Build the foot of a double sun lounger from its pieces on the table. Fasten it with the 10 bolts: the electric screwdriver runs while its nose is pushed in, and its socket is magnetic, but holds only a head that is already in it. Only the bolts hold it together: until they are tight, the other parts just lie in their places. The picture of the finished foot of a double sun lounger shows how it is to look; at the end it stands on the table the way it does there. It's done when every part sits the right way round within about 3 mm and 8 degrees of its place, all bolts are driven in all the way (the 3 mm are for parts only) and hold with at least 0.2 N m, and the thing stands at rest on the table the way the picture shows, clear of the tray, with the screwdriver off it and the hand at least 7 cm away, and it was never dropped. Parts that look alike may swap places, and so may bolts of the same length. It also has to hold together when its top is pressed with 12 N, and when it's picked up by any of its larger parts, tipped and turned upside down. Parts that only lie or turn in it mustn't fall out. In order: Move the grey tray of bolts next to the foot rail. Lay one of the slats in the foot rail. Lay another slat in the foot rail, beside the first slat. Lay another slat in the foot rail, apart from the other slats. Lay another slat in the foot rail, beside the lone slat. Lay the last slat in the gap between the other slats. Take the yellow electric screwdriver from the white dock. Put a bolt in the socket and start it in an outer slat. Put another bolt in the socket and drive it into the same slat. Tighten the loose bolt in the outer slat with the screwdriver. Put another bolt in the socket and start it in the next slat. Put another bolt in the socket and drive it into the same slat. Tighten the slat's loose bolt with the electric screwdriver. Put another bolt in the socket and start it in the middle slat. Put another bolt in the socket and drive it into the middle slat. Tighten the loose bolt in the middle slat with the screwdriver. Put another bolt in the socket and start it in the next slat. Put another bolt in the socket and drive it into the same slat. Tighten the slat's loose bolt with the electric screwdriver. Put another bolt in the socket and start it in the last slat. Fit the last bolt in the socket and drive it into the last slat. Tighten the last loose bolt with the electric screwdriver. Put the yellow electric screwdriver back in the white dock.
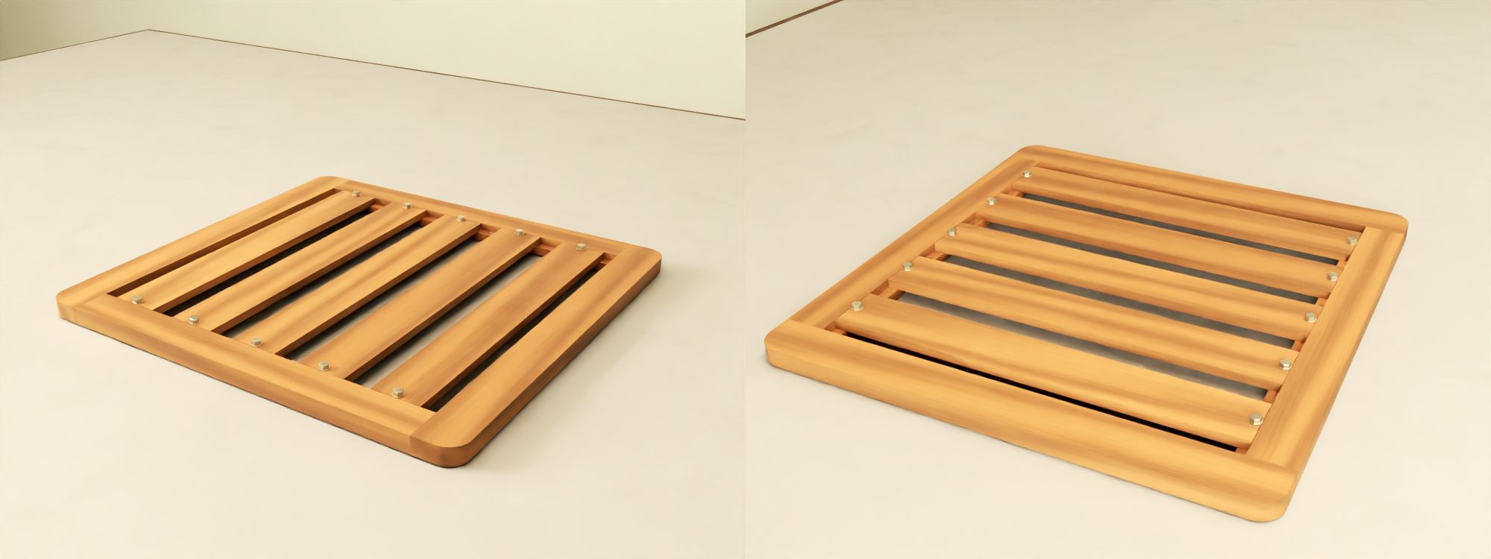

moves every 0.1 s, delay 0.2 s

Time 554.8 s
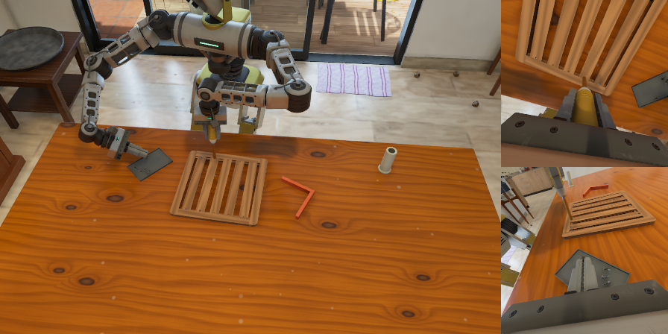C550 R402777500588548495494500400002e351731573 L465759505500600499400500497031e537702496

L501504500
hold
hold
L501504500
hold
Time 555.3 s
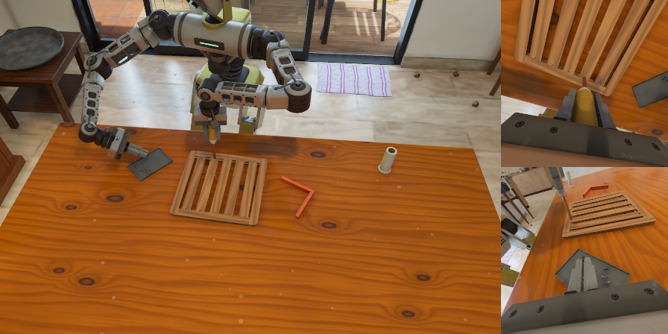C550 R402777500588548495494500400002e351731573 L465760505500600498400499497031e537702496

L501504500
hold
L501504500
hold
L501504500
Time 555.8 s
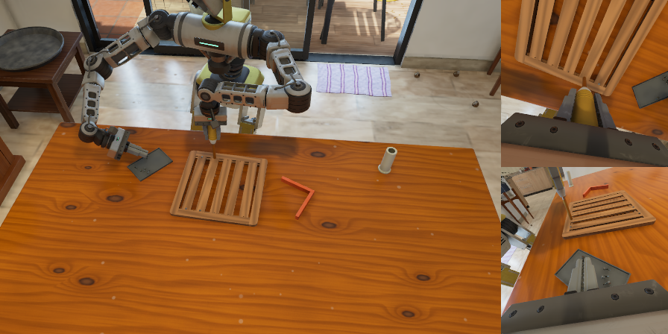C550 R402777500588548495494500400002e351731573 L465760505499600498400499497031e537702496

hold
L501504500
hold
L502504500
hold
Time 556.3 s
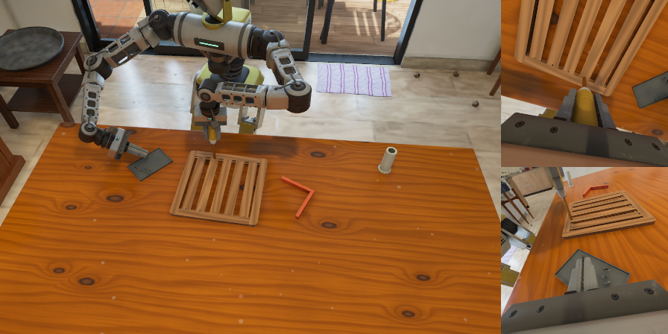C550 R402777500588548495494500400002e351731573 L465760505499600499400499497031e537702496

hold
L501504500
hold
L502505500
hold
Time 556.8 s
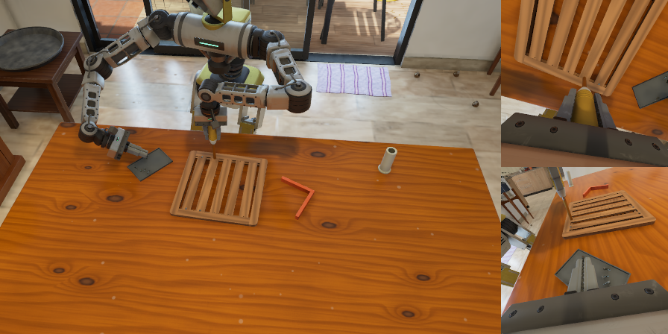C550 R402777500588548495494500400002e351731573 L465760505499600499400499497031e537702496

hold
hold
hold
L501505500
hold
